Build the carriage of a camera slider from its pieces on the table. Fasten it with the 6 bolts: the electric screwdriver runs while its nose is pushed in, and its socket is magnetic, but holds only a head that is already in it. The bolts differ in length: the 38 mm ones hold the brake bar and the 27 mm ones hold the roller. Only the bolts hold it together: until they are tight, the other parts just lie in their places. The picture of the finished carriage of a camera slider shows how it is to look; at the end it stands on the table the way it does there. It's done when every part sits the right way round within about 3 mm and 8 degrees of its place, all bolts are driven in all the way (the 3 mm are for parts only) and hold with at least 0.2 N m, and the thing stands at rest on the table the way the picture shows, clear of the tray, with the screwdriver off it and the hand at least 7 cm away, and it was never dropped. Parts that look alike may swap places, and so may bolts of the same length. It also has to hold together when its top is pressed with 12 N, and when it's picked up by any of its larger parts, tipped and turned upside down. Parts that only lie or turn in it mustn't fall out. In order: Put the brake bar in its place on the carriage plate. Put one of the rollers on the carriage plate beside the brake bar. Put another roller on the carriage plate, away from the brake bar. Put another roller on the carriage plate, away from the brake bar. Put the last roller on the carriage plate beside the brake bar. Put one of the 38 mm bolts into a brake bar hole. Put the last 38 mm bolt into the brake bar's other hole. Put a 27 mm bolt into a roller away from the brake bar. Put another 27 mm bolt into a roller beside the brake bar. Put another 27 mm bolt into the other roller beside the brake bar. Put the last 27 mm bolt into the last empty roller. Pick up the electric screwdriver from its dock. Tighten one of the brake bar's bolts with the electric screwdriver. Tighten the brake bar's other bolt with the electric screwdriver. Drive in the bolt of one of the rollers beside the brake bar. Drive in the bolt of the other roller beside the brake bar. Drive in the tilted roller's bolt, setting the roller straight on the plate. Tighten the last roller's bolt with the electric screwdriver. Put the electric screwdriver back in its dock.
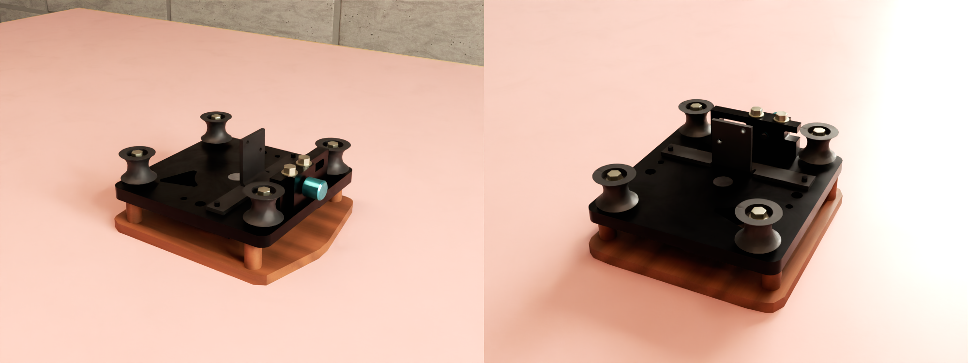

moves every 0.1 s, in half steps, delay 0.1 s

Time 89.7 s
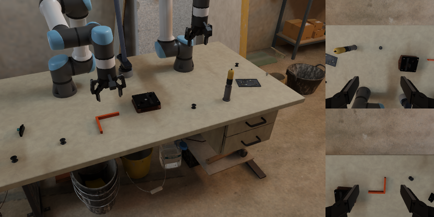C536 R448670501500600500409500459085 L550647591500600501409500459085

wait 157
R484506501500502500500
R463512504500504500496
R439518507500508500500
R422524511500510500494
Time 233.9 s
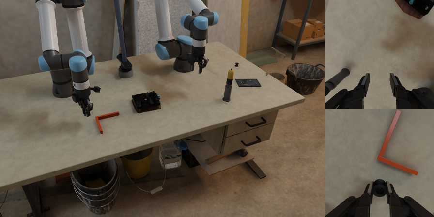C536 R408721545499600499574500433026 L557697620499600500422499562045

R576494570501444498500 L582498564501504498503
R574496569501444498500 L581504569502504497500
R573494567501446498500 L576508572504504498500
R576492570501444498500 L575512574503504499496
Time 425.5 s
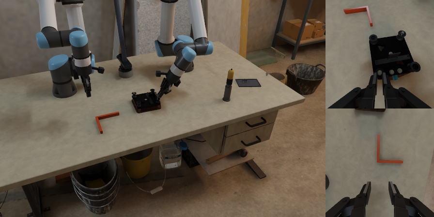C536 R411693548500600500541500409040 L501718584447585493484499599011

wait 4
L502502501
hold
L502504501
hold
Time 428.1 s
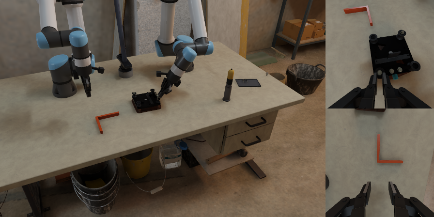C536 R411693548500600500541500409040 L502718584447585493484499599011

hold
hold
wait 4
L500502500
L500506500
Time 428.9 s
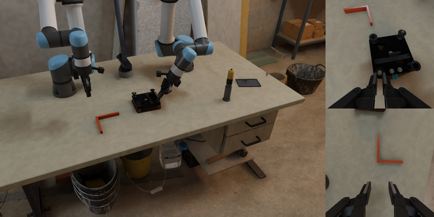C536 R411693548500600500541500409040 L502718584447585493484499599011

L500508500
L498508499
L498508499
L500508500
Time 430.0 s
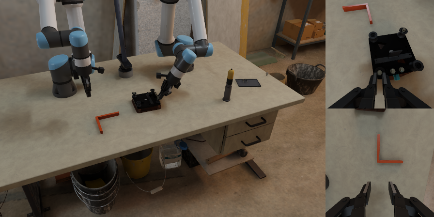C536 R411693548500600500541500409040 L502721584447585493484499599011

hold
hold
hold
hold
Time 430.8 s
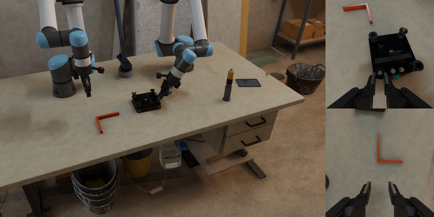C536 R411693548500600500541500409040 L502721584447585493484499599017

hold
hold
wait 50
L502486501503498499500
L507466505504494498500
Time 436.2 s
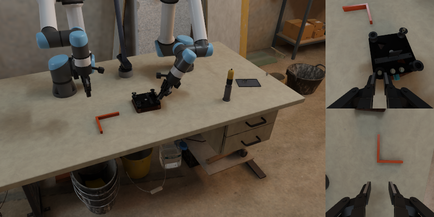C536 R411693548500600500541500409040 L502721584447585493484498599017

L526460515512480494500
L554472530527458489500
L574486541535442485500
L580498546534436482500
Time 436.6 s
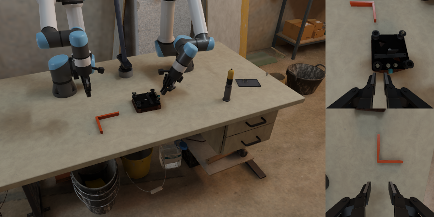C536 R411693548500600500541500409040 L510714588454589493462487591017

L579506548533434481500
L579508548530430482500
L579508548526430484500
L579508548523428484500
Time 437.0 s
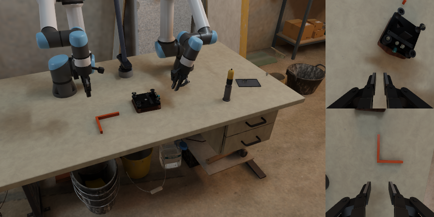C536 R411693548500600500541500409040 L525714597467594494425478562017

L580508546519428486500
L583510545515426489500
L586510545511424491500
L584506544507426493500
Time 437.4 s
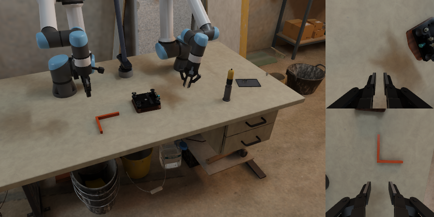C536 R411693548500600500541500409040 L543716607479598493403480510017

L583506545505426496500
L583508545502424497500
L585510547500424500500
L585510547499424502500
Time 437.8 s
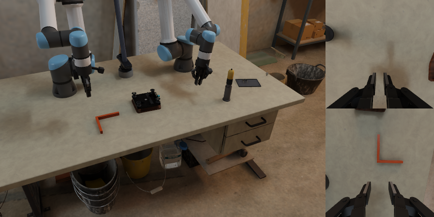C536 R411693548500600500541500409040 L563717618488598486416482448017

L582508547498424503500
L582508547497426505500
L582508547495426507500
L581506544493424507500
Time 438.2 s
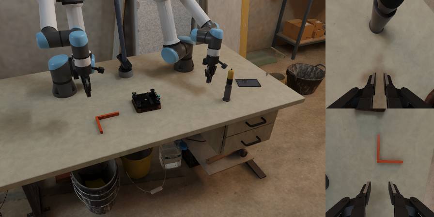C536 R411693548500600500541500409040 L581719628494597478458478412017

L580506546489426509500
L581508544488428511500
L580508546483428515500
L577508544479430517500
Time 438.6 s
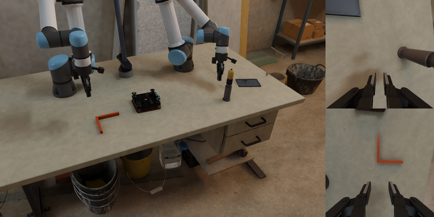C536 R411693548500600500541500409040 L597720637500595470506470405017

L577510544476432520500
L578510542474434523500
L578506542470436526500
L578502542466440528500
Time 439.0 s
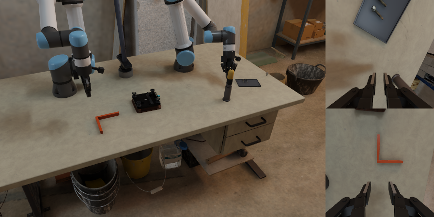C536 R411693548500600500541500409040 L614722646505589454557460428017

L577502544461442531500
L575504542459446535500
L570514539460452536500
L564528537465458537500
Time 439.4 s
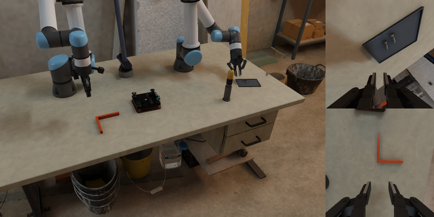C536 R411693548500600500541500409040 L631723655509575434589464472017

L545534526475470526500
L521538512488486511500
L506528502496496502500
R500500500
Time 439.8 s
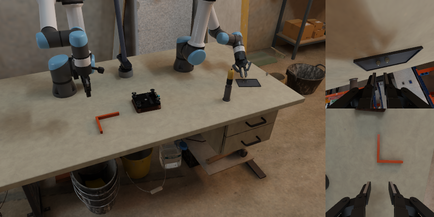C536 R411693548500600500541500409040 L641730661511563423598481499017

hold
L498500499
hold
R500500500 L500500500
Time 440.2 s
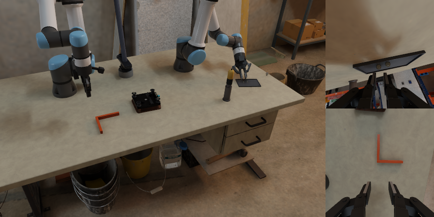C536 R411693548500600500541500409040 L641731661512563423598481499017

hold
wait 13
L500502500500502500500
L501504503501506498500
L501508503501506498500
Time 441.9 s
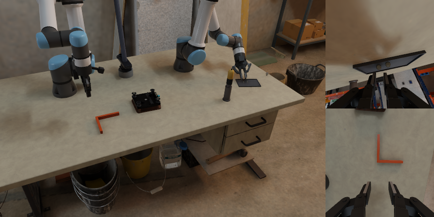C536 R411693548500600500541500409040 L641731661511563423598480498017

L501510503500504500500
L499510502
L500508500
L500506500
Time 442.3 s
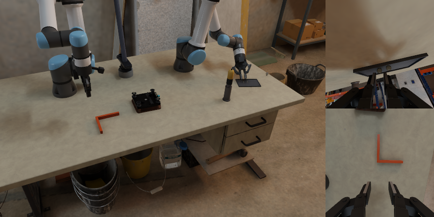C536 R411693548500600500541500409040 L641733662509563423598480495017

L500504500
L502504501
hold
L500504500
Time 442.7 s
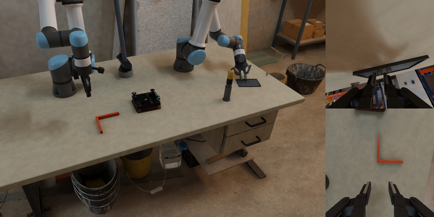C536 R411693548500600500541500409040 L641734662509563423598480495017

L498504499
L500500500
hold
hold
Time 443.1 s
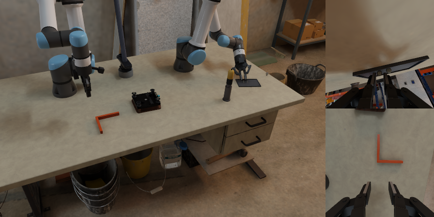C536 R411693548500600500541500409040 L641734662509563423598480495017

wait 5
L498500499
L499500497
L501500498500500500483
hold
hold
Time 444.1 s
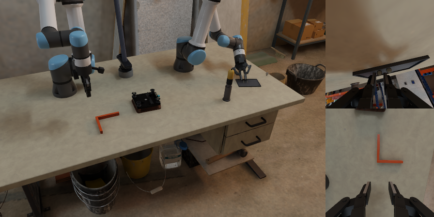C536 R411693548500600500541500409040 L641734662509563423598480495011

hold
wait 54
L498498499
L498480496501502498500
L493460493502506494500
